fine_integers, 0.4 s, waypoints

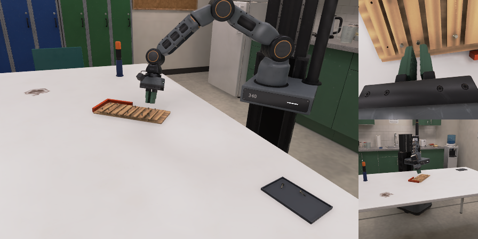R 434 -432 52, 33 7 -94, 23 -97 0, 10. Base. Camera 1357 215 469, -80 -43 -41, -49 87 3
43410,-43200,5218,-30416,-3516,-5224,1003,0,0,0

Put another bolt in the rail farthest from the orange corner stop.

47140,-32351,5643,-31350,1942,-1987,2104,1,0,-1
